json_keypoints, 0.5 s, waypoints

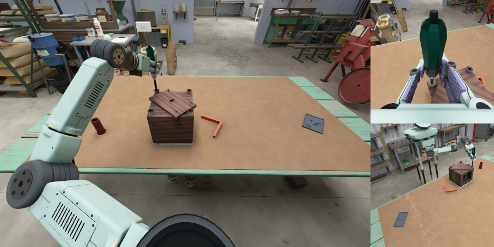R 873 149 319, 82 -30 -48, -34 -94 0, 28. Base. Head 0 43. Camera 238 0 565, 73 0 -68, 0 -100 0
{"arm": {"points": [773.7, 185.5, 376.6, 880.9, 172.1, 319.0, 864.2, 126.6, 318.8]}, "base": [0.0, 0.0, 0.000], "head": [0.005, 0.751]}

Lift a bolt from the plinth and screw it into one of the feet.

{"arm": {"points": [775.5, 185.6, 370.0, 877.4, 158.4, 311.9, 870.5, 139.6, 312.0]}, "base": [0.2, -0.2, 0.000]}
